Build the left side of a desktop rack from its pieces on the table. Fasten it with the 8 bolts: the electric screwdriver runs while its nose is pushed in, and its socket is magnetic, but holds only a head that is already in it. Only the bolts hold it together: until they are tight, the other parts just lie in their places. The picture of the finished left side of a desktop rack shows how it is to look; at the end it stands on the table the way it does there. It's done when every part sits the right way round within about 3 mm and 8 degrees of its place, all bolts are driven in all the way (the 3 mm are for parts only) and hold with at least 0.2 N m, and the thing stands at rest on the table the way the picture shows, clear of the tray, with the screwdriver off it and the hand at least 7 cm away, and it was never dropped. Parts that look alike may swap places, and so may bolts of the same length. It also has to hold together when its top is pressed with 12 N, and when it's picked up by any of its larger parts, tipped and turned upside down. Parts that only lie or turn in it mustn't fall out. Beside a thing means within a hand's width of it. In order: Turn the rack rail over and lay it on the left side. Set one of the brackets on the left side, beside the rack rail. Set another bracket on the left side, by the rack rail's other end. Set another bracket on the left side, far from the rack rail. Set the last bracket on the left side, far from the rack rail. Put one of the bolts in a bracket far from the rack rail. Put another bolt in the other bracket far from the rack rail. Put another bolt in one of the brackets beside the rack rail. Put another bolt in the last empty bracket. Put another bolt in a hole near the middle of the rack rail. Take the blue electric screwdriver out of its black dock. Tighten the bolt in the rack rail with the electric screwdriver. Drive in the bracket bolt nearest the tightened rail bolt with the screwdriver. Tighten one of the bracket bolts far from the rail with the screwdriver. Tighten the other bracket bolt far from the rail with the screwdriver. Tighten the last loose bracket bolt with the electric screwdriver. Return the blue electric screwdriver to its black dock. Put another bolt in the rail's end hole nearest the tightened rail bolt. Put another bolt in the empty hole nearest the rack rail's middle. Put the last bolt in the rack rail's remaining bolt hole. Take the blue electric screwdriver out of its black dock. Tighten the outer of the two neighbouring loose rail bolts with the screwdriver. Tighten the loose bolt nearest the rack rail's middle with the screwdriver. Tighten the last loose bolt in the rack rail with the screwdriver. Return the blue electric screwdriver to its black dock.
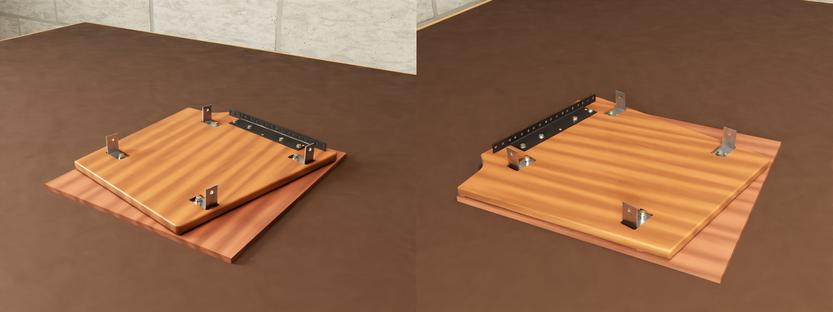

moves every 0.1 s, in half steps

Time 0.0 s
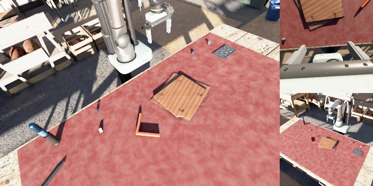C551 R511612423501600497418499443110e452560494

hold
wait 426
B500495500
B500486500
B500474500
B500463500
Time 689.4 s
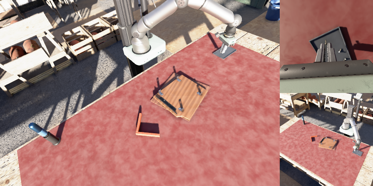C551 R624695482491600500476498597006e550599500

R465440474507494495500e451452476
R447462464511492491500
R432484454513490488500
R426492453513490488500
R425498449515490488500
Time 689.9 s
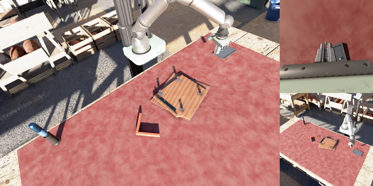C551 R608688471501600510468491594006e533586491

R425500445514490486500
R427498445512490486500
R429496448512490486500e432484454
R429500448514490486500
R429502446512490484500
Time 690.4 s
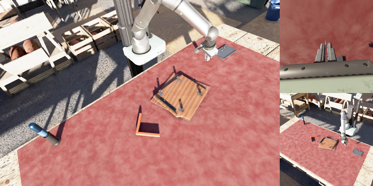C551 R588689456513597523457485589006e515580479

R431500446512490484500
R429500444512490486500
R429502444512490486500
R429502448512490484500
R429500446510490483500
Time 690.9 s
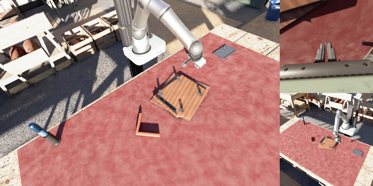C551 R568689441524591535446483583006e498581468

R429494444510490483500e434516460
R426494443512490484500
R427498445512492484500
R427502449510492483500
R423504447510492483500
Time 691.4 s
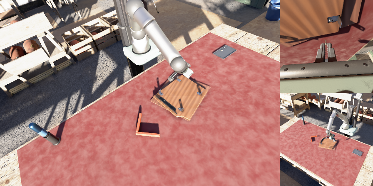C551 R548688426535582545437485576006e482587458

R425506447510492483500
R427506447510492483500e445544463
R429504444510492483500
R426502441510492481500
R426500443508492481500
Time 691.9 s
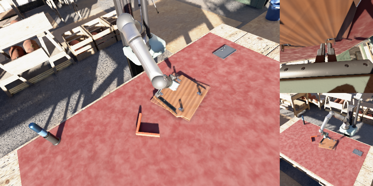C551 R528689410544570556429490569006e467599448

R423498445508492481500
R425498451508494483500
R429500450510494483500
R436506458508494483500e466568472
R449520466506496485500
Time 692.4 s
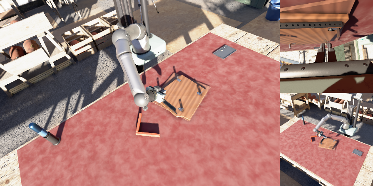C551 R509690397552558563424498565006e457615440

R465524478503498492500
R487524490
R496518497
R500512498500500500500
R500508500
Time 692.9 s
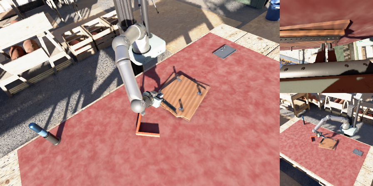C551 R506695395553556564423499564006e455623437

hold
hold
hold
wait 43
R500502498502500498500
hold
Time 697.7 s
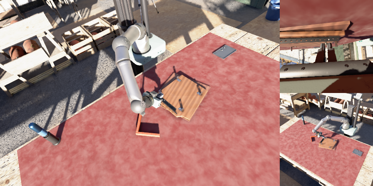C551 R506696395553555564423499564006e455624437

R500504500
hold
R500502500
R500502502
hold
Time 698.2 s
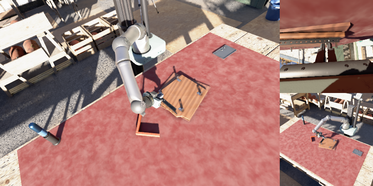C551 R506696395553555564423500564006e455624437

R500502502
R502504502
R502504502
R502504500
R502504500
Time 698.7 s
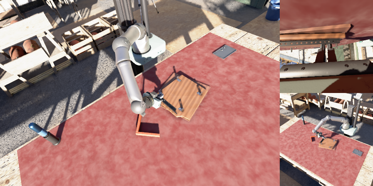C551 R506697395553555564423500564006e455624437

R500504500
hold
hold
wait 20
R502500500500500500504
hold
